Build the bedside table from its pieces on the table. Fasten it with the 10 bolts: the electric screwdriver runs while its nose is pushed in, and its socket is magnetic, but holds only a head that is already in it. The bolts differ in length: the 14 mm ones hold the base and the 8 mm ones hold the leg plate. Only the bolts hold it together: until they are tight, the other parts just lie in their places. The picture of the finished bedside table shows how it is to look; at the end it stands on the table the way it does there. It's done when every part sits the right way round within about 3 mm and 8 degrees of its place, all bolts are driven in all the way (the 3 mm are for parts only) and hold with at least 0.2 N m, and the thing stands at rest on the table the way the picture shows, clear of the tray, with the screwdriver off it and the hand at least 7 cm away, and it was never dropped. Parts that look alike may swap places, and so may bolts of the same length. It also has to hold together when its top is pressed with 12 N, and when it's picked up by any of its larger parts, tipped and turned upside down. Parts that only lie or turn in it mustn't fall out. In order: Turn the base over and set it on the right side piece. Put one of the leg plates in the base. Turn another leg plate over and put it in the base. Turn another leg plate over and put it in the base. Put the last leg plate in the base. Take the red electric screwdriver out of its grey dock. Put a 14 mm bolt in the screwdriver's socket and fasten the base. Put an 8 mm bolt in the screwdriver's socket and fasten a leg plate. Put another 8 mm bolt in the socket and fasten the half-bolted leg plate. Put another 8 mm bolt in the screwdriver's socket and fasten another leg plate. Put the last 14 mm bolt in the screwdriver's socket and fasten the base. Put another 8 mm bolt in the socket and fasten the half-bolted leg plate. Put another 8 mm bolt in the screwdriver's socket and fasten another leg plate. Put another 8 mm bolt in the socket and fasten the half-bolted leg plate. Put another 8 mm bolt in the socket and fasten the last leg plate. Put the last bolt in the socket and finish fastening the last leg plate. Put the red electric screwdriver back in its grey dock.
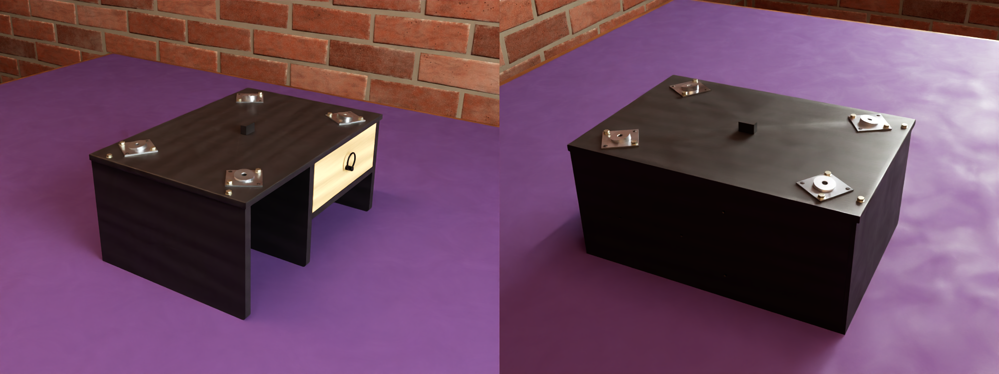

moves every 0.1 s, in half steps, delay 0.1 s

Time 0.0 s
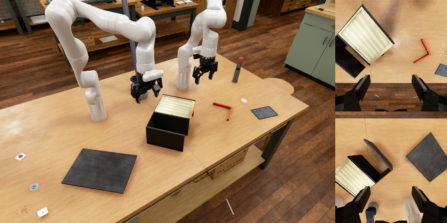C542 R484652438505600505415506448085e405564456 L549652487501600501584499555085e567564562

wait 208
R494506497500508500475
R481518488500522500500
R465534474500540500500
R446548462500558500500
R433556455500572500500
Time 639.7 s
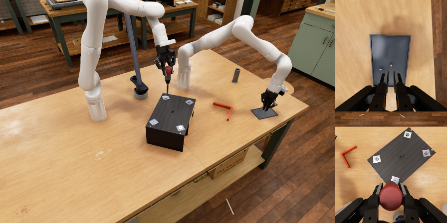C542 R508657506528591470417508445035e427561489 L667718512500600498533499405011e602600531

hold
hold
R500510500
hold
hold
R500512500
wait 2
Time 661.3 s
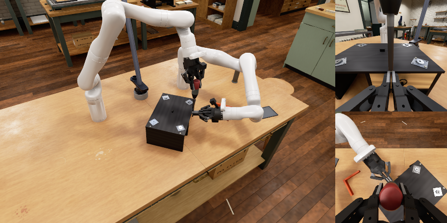C542 R543655470528591471417508446035e448571475 L546696469407524529529500596002e619648521

R498512501
R500512500 L498496501501500502500
L497496499502500508500
L497498499503500514500
R502508499 L497500499506500519500
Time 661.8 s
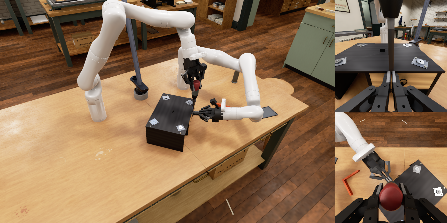C542 R543656470528592471416508446035e448572475 L547696469406520528529500596000e619651521

R504508500 L495498503507500521500
L492498502506500519500
R503508498 L494498501504500516500
R503508498
L494496501500500504500
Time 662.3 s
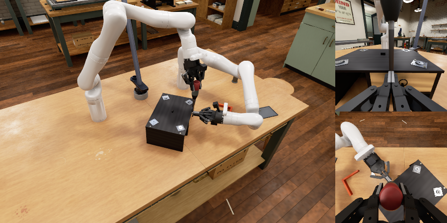C542 R544656470527592471417508445035e449572475 L547697469404506529529499596000e619661519

R502500499
R500494500
R500494500
hold
hold
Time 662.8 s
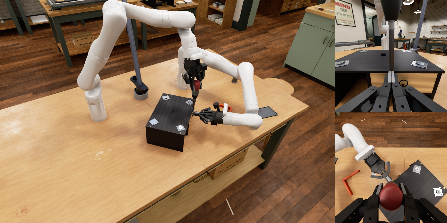C542 R544655470527592471417508446035e449572475 L547696468404506529529500596000e619661520

hold
Re496496514
hold
hold
hold
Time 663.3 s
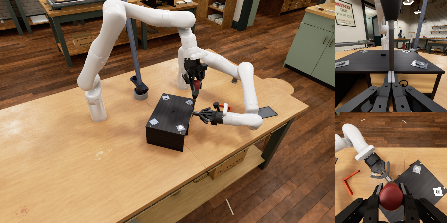C542 R544655470527592471416508446035e448571476 L547696468404506529529500596000e619661520

hold
hold
hold
hold
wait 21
L495500503501502502512
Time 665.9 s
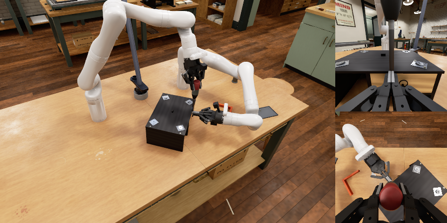C542 R544655470527592471416508446035e448571476 L547696468404506529529500596000e619661520

hold
hold
L495500503500500500500
hold
hold
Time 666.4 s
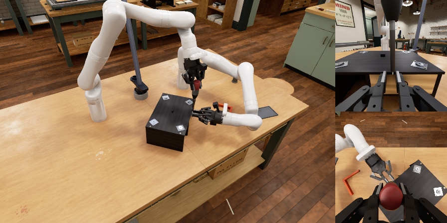C542 R544656470528592471416508446035e448571476 L546696469404505529529500596018e619661519

R501490502 L508504498500496500500
R503478501 L528504489500486500500
R502468496 L553500484500476496500
R496462489 L571494483501468490500
R483466470 L582486490502470478500
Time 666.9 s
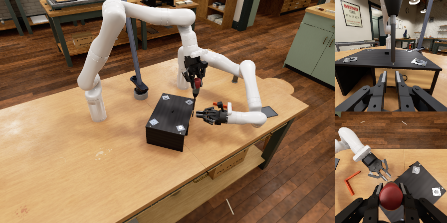C542 R544650469528592471417508445035e447571476 L556696466401508514514499599018e625658528

R468478447 L591480502502478462500
R454488427 L594468509506484450500
R447492418 L597466517514488444500
R447490422 L596466519524486441493
R451498426498500501500 L593462518529482442500
